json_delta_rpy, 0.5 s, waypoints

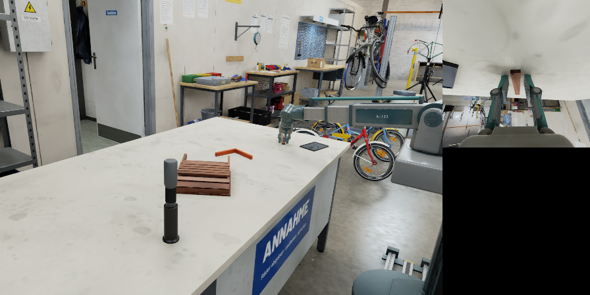R 743 -240 22, 25 -51 -82, 90 44 0, 30. Base. Camera 84 1434 540, 51 -80 -31, -83 -55 4

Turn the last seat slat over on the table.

{"arm": {"position": {"x": 0.1, "y": -0.1, "z": -1.9}, "rotation": {"roll": -0.1, "pitch": 0.1, "yaw": 0.0}, "grip": 0.25}}
